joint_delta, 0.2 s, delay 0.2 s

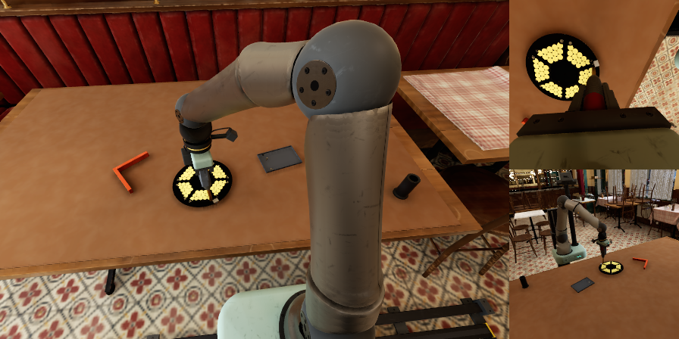R joints -2 23 33 109 -8 54 -66, 430 241 122, -8 6 -99, -97 -24 6, 30. Torso joints 404. Base. Camera 8 140 651, 64 -7 -77, -12 -99 0

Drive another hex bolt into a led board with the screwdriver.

R505491503505505496496470 B500500500
